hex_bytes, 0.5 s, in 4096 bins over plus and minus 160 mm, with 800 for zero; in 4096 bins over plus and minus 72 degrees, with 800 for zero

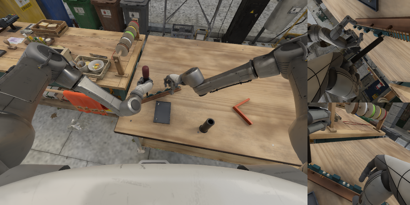R 89 640 495, -24 97 -10, -39 0 92, 21, tips 15 25 122, 17 77 123, 6 47 80, -11 43 72. L -73 530 503, -34 7 94, -94 -13 -33, 0, tips 23 -68 113, 22 -45 68, 6 -43 69, -11 -41 63. Base. Head 0 58. Camera 677, 0 85 53, 100 0 0

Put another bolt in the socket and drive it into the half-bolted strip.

800800800800800800CCA800800800800800800800800800800800800800800800800800800FFF8008008007FD80080D800800800800800800800800800800800
